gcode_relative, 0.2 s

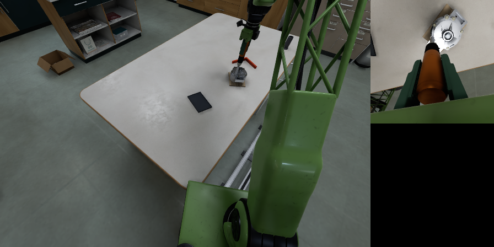R 905 25 224, 1 1 -100, 84 -54 1, 32. Base. Head 10 55. Camera 11 207 725, 57 10 -82, 17 -98 0

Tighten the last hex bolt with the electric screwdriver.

G91 G1 X0.0 Y0.0 Z0.0 A0.0 B0.0 C0.0 S0.3
